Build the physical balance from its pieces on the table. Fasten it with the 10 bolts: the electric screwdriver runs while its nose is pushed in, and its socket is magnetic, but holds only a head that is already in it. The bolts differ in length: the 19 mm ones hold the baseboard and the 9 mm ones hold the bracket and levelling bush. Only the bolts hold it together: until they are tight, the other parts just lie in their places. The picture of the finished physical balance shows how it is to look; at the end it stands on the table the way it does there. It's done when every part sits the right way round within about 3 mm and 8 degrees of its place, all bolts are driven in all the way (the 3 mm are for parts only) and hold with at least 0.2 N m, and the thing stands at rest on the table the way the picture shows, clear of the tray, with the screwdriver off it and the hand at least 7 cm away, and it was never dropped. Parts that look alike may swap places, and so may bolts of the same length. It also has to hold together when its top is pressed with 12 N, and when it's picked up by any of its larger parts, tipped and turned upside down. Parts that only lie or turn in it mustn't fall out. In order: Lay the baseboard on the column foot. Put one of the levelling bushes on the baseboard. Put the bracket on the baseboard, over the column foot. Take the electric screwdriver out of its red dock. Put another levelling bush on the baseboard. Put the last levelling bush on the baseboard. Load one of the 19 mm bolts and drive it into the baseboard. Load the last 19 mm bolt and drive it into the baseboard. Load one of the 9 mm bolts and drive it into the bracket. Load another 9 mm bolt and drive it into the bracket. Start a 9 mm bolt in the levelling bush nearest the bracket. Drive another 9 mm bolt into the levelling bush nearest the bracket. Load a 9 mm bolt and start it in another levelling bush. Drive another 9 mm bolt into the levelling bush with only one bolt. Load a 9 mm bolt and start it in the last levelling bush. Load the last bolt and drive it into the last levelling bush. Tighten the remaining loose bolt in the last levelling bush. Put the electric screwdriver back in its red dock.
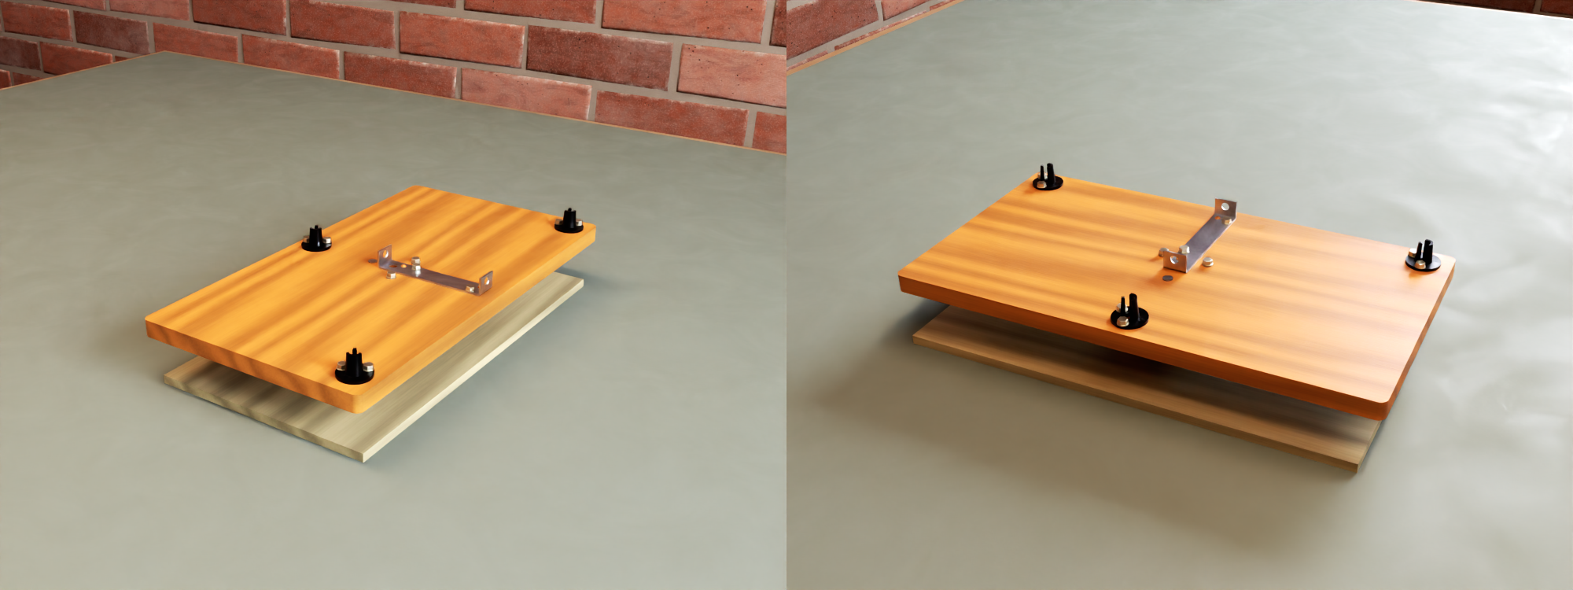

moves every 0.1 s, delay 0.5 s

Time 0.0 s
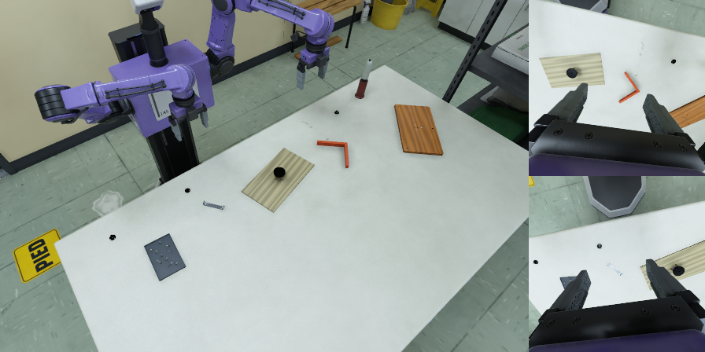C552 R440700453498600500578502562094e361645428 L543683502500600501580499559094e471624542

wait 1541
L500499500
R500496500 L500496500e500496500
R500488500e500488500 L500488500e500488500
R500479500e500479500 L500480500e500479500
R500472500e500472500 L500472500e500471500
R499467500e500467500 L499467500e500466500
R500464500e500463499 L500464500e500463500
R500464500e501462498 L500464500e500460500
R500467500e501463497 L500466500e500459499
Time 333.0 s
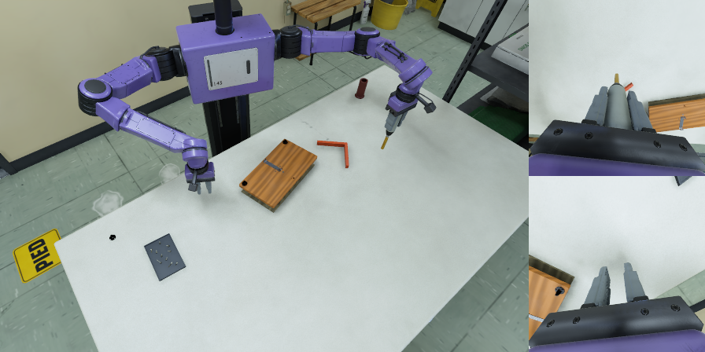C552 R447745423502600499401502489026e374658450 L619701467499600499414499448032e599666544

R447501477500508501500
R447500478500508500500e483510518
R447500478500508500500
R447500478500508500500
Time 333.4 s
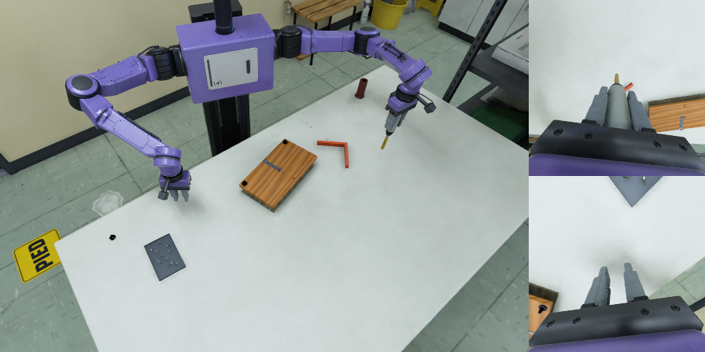C552 R425745413502600499400502501026e360661460 L619701467499600499414499448032e599666544

R448500479500508501500
R447500479500508501500
R446500479499508501500
R446502479499509500500
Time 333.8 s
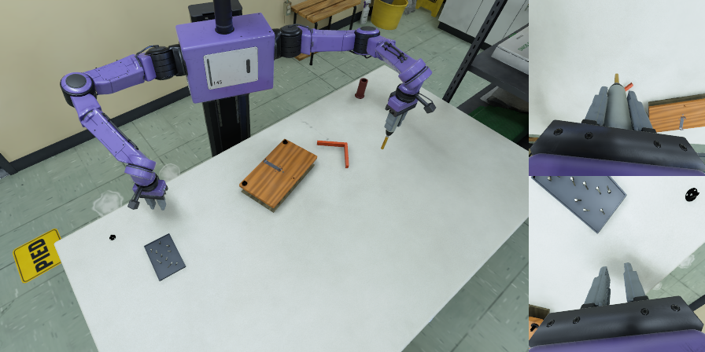C552 R409746406502600499401502510026e355663465 L619701467499600499414499448032e599666544

R448506479500510500500
R455515481500508500500
R467527484500505501500
R480532490
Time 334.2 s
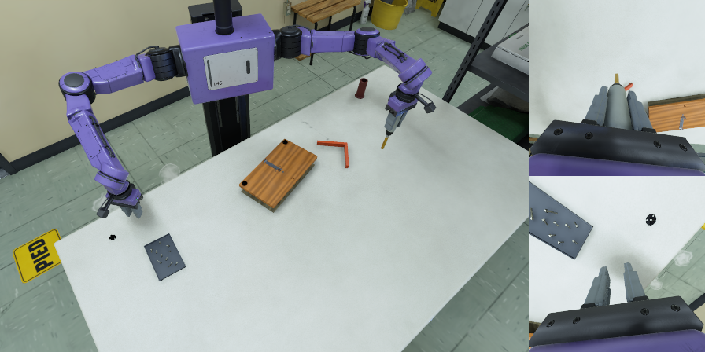C552 R389746398502600499402502520026e351665469 L619701467499600499414499448032e599666544

R490530494
R496519497
R499509499499500500500
hold
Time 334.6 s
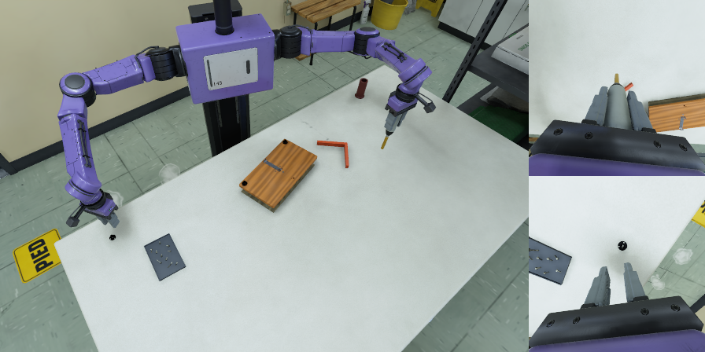C552 R371749390502600499405502531026e351666469 L619701467499600499414499448032e599666544

hold
hold
hold
hold
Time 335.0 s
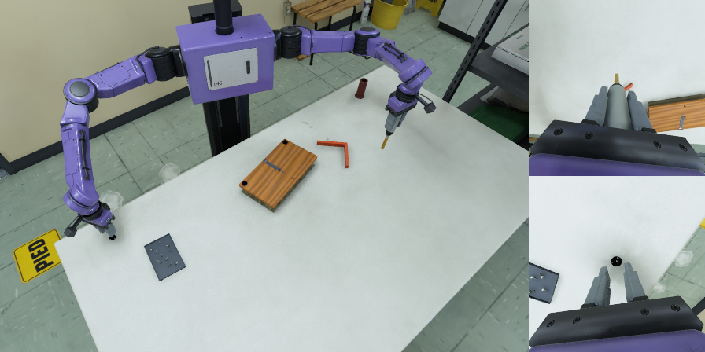C552 R367759388501600499405501532026e355668464 L619701466499600499414499448032e599666544

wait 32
R500502500
R500507500
R499512500
R499516500e502507497
R500517500
R500515500
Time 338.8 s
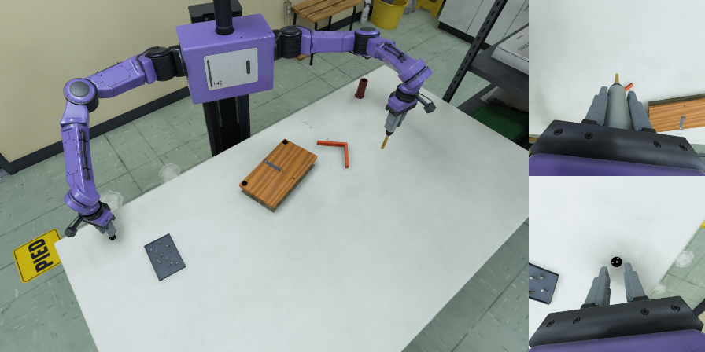C552 R367759388501600498405502532026e355668464 L619701467499600499414499448032e599666544

R499512499
R499507500
R500503500
hold
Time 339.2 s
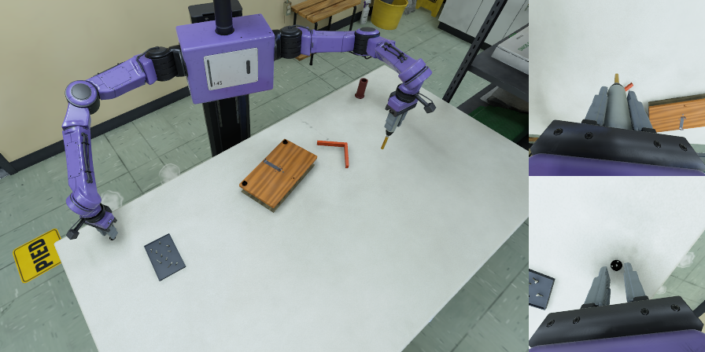C552 R367763388501600499405502532026e356669463 L619701467499600499414499448032e599666544

hold
hold
hold
hold
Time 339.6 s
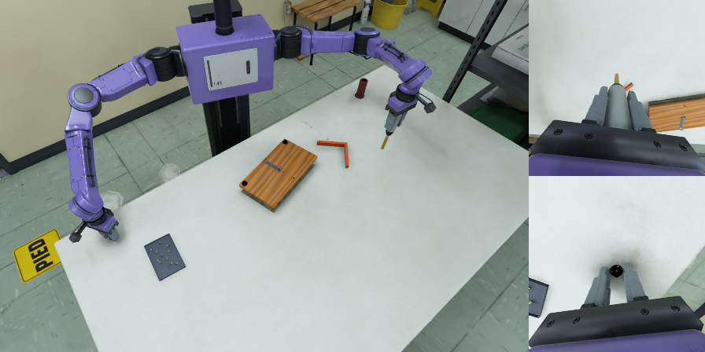C552 R367767388501600499405502532026e357671462 L619701467499600499414499448032e599667544

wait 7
R500500500500500500495
hold
R500500500500500500495
hold
R500500500500500500495
hold
R500500500500500500497
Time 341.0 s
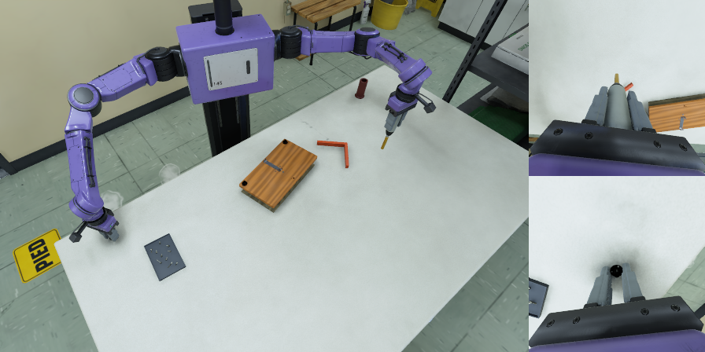C552 R367767388501600498405502532021e357671462 L619701467499600499414499448032e599667544

hold
R499500501500500500497
hold
hold
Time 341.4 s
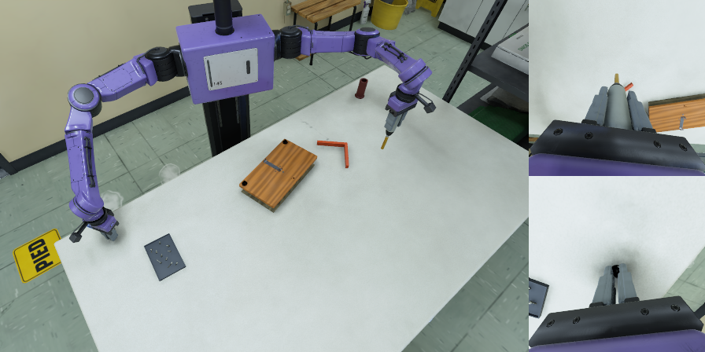C552 R367767388501600499405502532011e357671462 L619701467499600499414499448032e599667544

R500500500
hold
hold
hold
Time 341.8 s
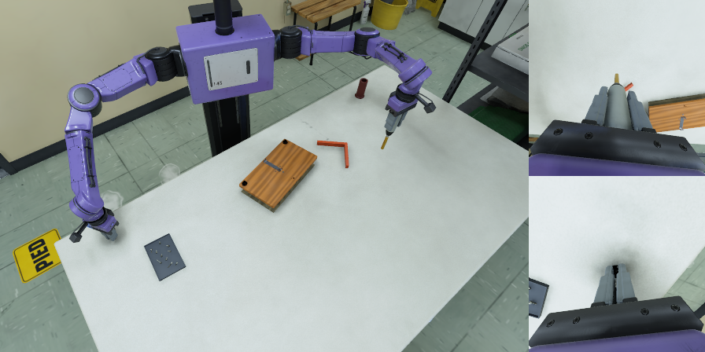C552 R367767388501600499405502532008e357671462 L619701467499600499414499448032e599667544

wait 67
R500495500500504500500
R500489500500511500500
R504479500500520500500
R509472501500528500500
R516470501500535500500
R521473502500539500500
R526478502500541500500e500491501
